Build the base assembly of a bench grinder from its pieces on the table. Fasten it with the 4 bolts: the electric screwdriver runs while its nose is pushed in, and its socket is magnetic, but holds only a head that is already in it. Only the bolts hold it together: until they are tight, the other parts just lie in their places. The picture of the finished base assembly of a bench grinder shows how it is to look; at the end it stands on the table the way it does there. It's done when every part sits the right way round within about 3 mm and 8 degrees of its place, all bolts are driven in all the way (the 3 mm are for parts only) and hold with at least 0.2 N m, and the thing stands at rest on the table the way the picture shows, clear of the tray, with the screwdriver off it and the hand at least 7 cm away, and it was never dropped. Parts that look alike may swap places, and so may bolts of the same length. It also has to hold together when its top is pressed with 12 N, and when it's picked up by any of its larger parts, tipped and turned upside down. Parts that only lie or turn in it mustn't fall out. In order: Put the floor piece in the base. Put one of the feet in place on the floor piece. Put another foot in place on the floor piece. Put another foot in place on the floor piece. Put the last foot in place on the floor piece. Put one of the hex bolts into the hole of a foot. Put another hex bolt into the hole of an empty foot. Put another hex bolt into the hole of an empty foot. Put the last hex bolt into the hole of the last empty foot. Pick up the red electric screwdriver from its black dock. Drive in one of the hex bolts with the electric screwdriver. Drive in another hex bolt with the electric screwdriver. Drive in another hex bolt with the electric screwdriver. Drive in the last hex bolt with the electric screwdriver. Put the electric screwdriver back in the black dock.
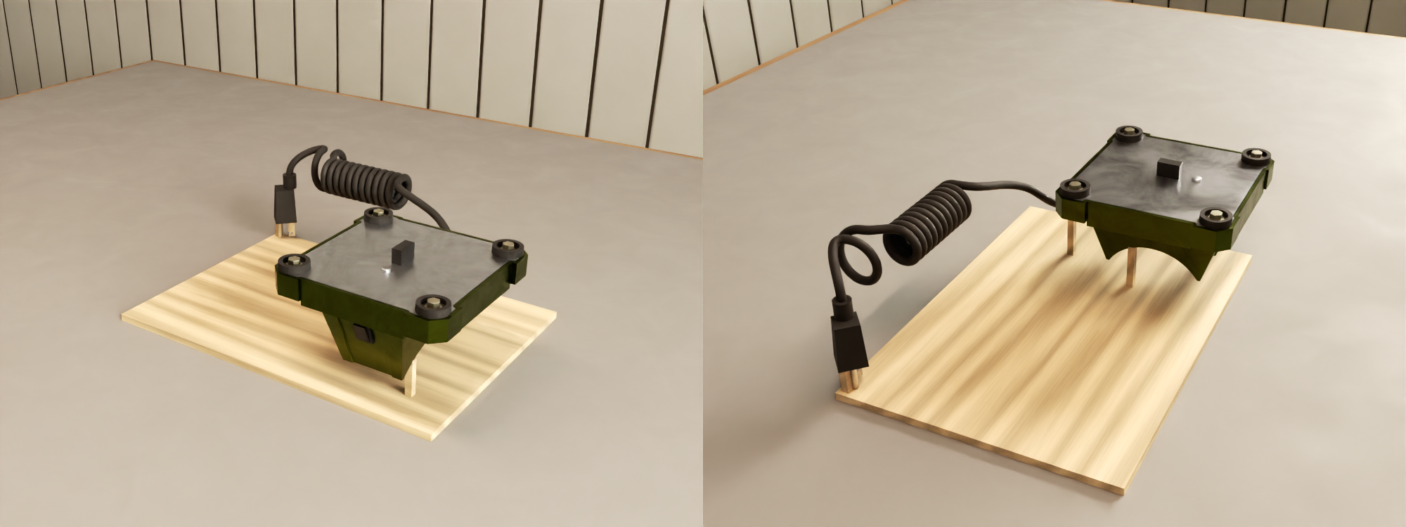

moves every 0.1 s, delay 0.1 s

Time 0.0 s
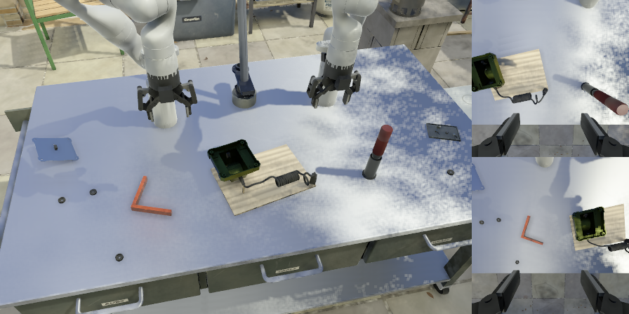C548 R456674441502600504598497520086e395604493 L570688472499600500598501519085e602591542

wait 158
R500500500500500500497
R499499504500502500507
R497498508500505499500
R495495514500508499500
R491493519500512498497
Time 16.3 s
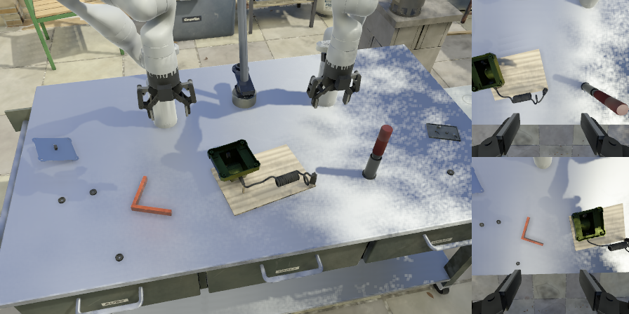C548 R455674444503600504599497515083e394602497 L570688472499600500598501519085e602591542

R487492526500515497500
R483493530500518497504
R481494531501519497500
R480496530501518497496e484497543
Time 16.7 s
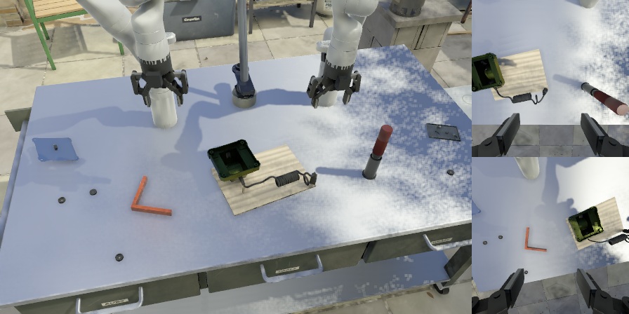C548 R449671455507600502599493492076e390597517 L570688472499600500598501519085e602591542

R478499529500518497500
R477502529500519496497
R475505527500519497500
R473507526500519497497
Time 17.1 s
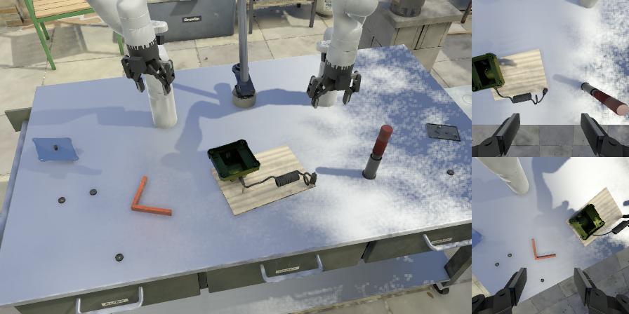C548 R438671468512599498593488465070e382598535 L570688472499600500598501519085e602591542

R473508524499519497500
R472509521499519497497
R472510520499519498500
R471511520499519498496
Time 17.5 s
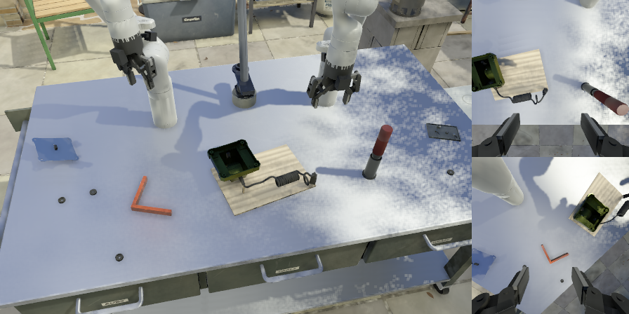C548 R426674478515599492579483441064e372604551 L570688472499600500598501519085e602591542

R471512519499519498500e489516541
R471513518498519498497
R471515517498519498500
R471517517498519498496e497518541
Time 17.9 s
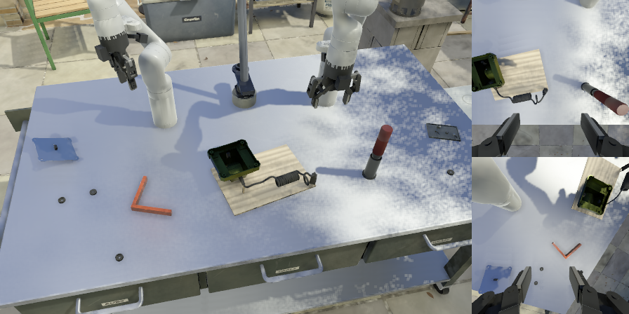C548 R414680487515598485559479422058e368612569 L570688472499600500598501519085e602591542

R471518515498519498500
R470519513497519499497
R471519512497519499500
R471518512497519500497e510514536
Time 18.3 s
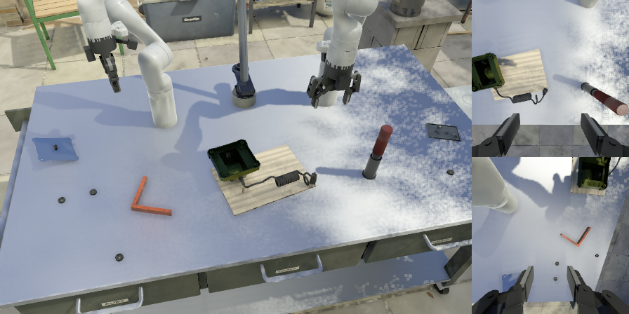C548 R401688494513597478534475409051e368620585 L570688472499600500598501519085e602591542

R471518511497519500500
R470520510497519500495
R470522508497519500500
R470522507497519500500e516508524
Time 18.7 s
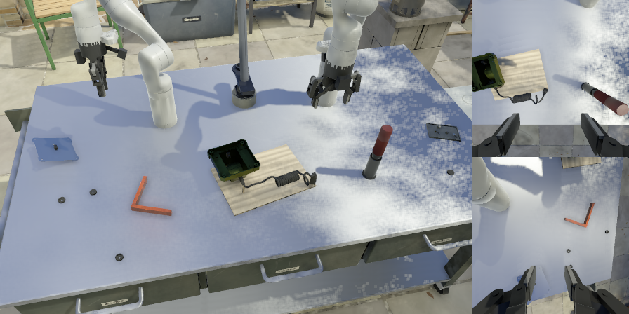C548 R389696500506596471507471405044e373625597 L570688472499600500598501519085e602591542

R470522507497519501500
R470522507497519501500
R471522506496520501500
R472522504496520502500
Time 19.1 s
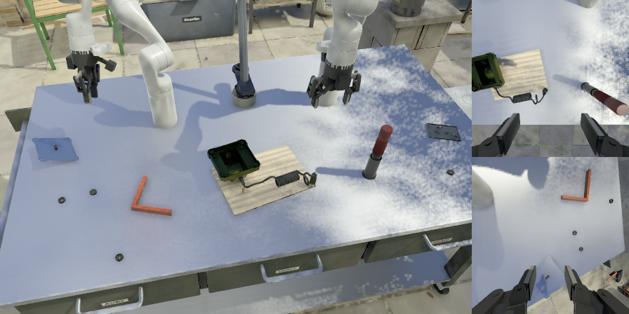C548 R376706503497594467481467408044e379627605 L570688472499600500598501519085e602591542

R472523503497519502500
R473524502497519502500
R473524500497519502500
R474524499497519503500
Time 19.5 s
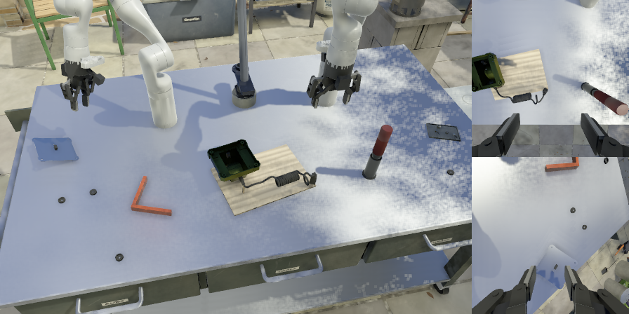C548 R365717505486593465456463418044e382624604 L570688472499600500598501519085e602591542

R476522497497517503500e510474477
R480519496498515503500
R482516495498514502500
R483515495498512502500
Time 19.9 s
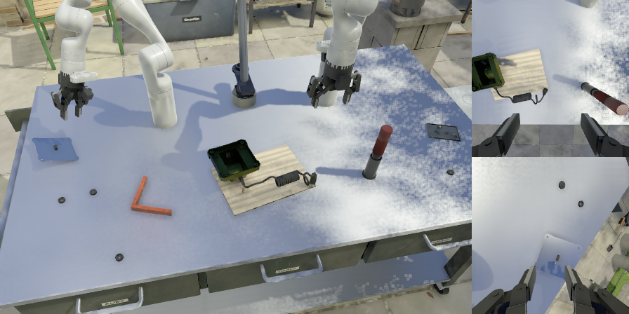C548 R356726505475591467439459432044e383614594 L570688472499600500598501519085e602591542

R485514496498511502500
R486513496499510503500
R487513496499510502500
R487515495499509502500
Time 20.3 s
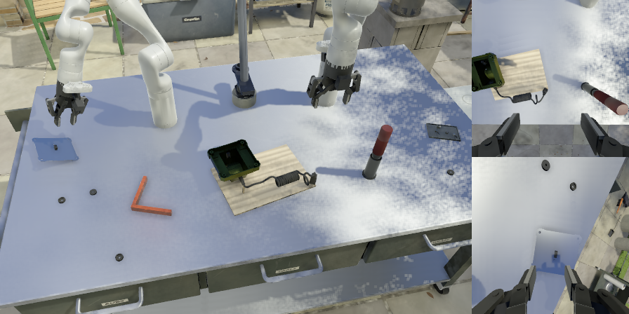C548 R350733503468590470429457444044e378611583 L570688472499600500598501519085e602591542

R488517495499508502500
R488517495499507502500e475507477
R489517495500506502500
R491515495500504501500e476511482
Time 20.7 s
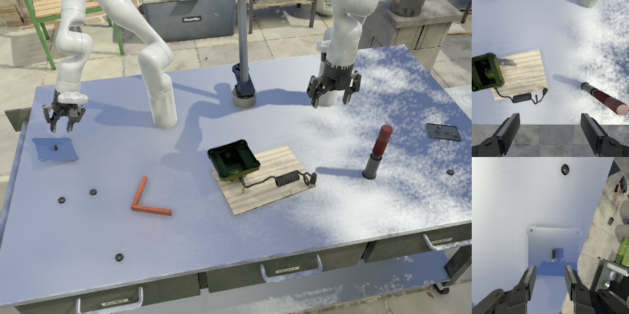C548 R346740502464589473424455454044e368615575 L570688472499600500598501519085e602591542

R494511495500502501500
R495506496
R498503498
hold
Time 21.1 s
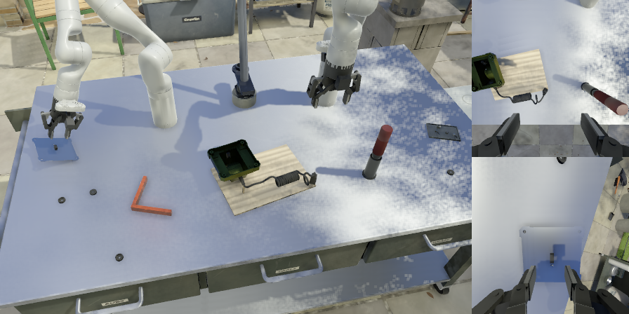C548 R343744500462589474423454456044e363618572 L570688472499600500598501519085e602591542

hold
hold
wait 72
R500500500500500500497
R499502499
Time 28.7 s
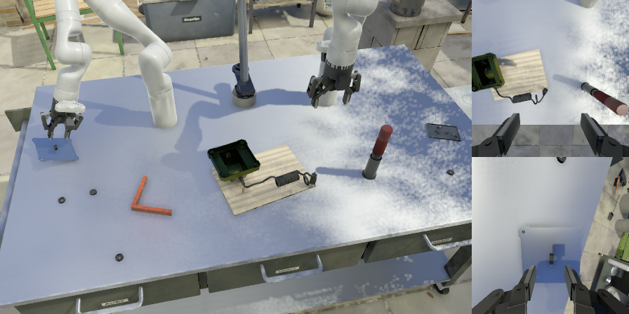C548 R343744501462589474423454456044e363618572 L570688472499600500598501519085e602591542

R497505498500500500487
R495509497
R493512496500500500496
R493514496
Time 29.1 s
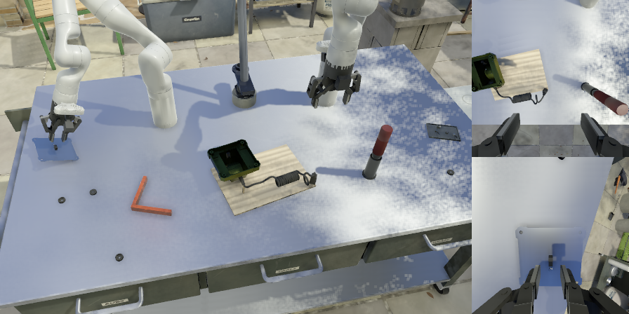C548 R341748499462589474423454455026e358622571 L570688472499600500598501519085e602591542

R493514496499500500497
R494512496
R496510497
R498507498
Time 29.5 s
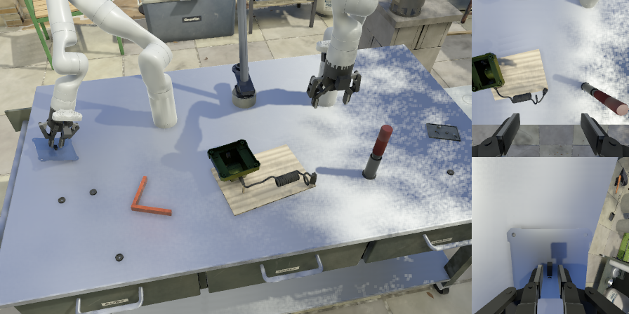C548 R339753498462589473423454456023e352629570 L570688472499600500598501519085e602591542

hold
R499501500
hold
R500500500500500500477
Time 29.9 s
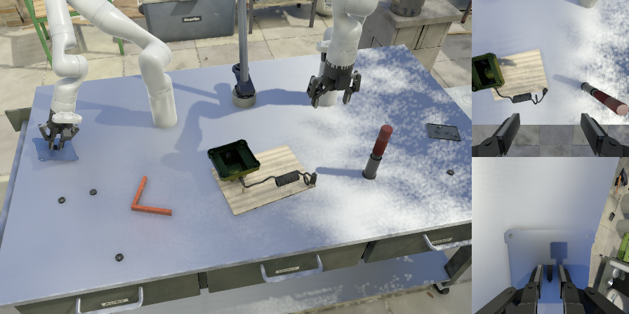C548 R338754498462589473423454456023e351630570 L570688472499600500598501519085e602591542

hold
hold
hold
hold
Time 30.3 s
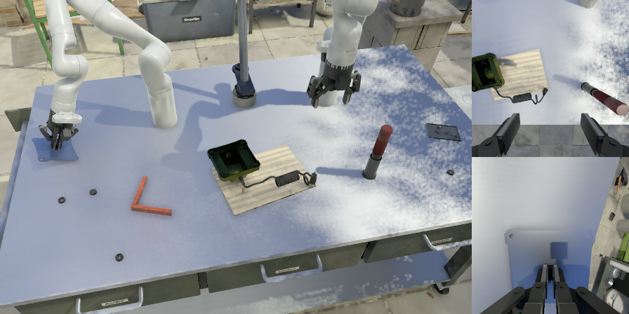C548 R338754498462589473423454456007e351630570 L570688472499600500598501519085e602591542

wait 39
R499498500 L504498500500499500500
R499494500 L509496501501498500494
R499488500 L519493500501496500500
R500482500 L529493500502494501491
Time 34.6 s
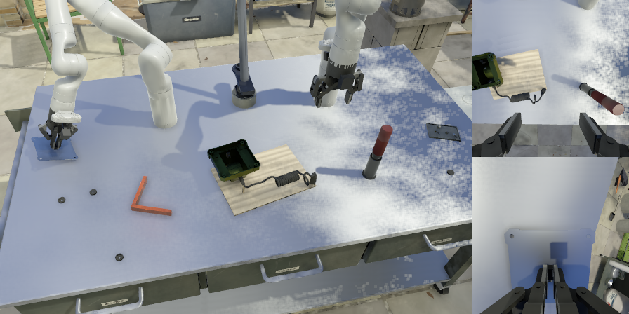C548 R338752498462589473423454456007e353627570 L573686472499600501598500521080e603591543

R501476499 L541493501503491501500
R503472497 L548495502504490501495
R509471493501500499500e529471494 L552499502504489501500
R516472488 L554506501504488502494
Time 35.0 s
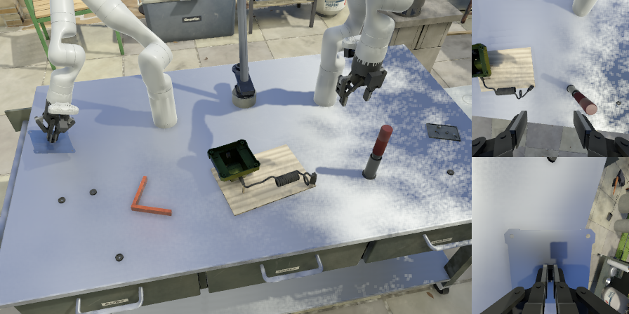C548 R340741496463589474423454456007e365615570 L593684473497600505594501535068e607591545

R525474483501501498500 L553512501504489502500
R533476478502501497500 L552514500503489501495
R539478476502501496500 L550517500503489501500
R544480476502501496500 L549520500503489502494
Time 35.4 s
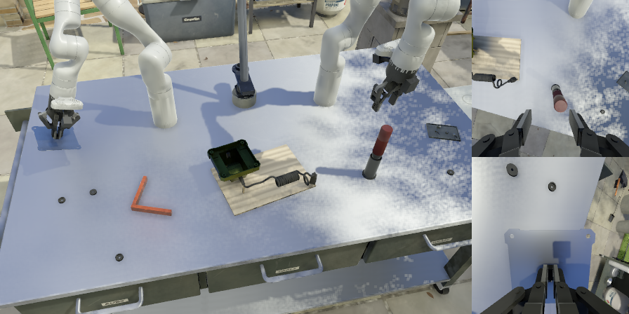C548 R353730488465591476421458456007e375604560 L615690473493599509587501550057e614593543

R547483478502501496500e514486475 L548522500503489502500
R549484480503501496500 L548522500503488502494
R549485483503501495500 L547524501503488502500
R550485484502500495500 L546526502503489502492
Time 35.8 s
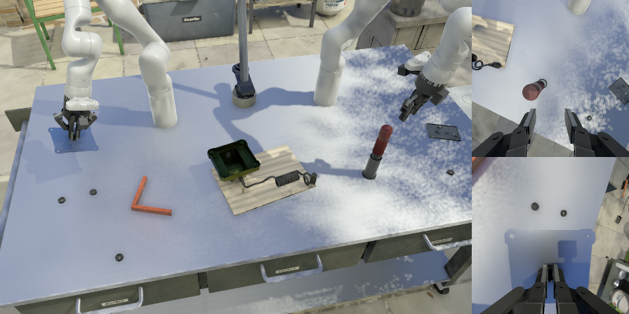C548 R373723480470593480418464456007e383598550 L635699474488598512577501564044e625598537

R551487486502500496500 L544527503503489502500
R552489487502501496500e515492476 L543528502502489502500
R553490489502501496500 L542530501502489502500
R554490490502501495500 L541532500502489503500
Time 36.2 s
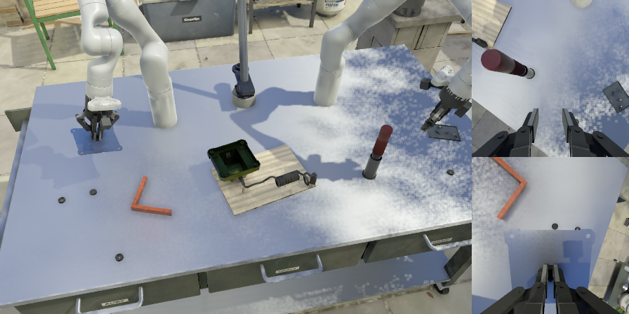C548 R395718474475595482415469456007e390594541 L653711475482597514565501576036e637606531

R554491492503501496500 L541535501502489503500
R554493493503501496500e514496474 L539536501502489503500
R554494494502501496500 L536536501502489503500
R554495494502501495500 L536537501502488502500
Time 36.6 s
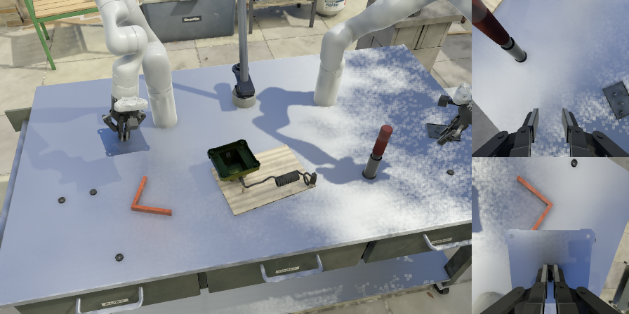C548 R418715471480597486413475457007e398592531 L669726475475596514552501585036e651618526

R554496495502501495500 L535538501501489502500
R553496496502501496500e509502468 L533540501501490503500
R554497497502501496500 L528540501501490503500
R554500498502501496500 L522539500501492502500
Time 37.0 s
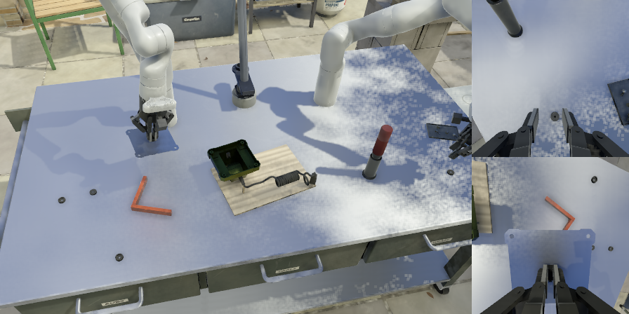C548 R441713469485598489411482458007e403592518 L682743476469594512538501593036e663633522

R554502500502500496500 L514534499500495501500
R554503501502500496500e515508464 L508527499500497500500
R554503503502501495500 L504519499
R554504505501501495500 L501512499
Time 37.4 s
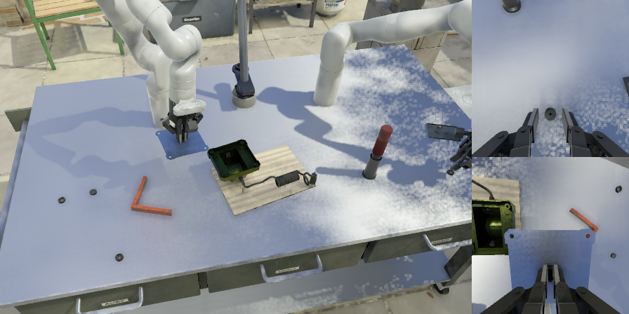C548 R464714470491599492410488458007e411595502 L687755475467594511533501595036e668642520

R553506508501501495500e523509470 L500506500
R553508511501501496500
R548511511502501496500
R541513511501500496500
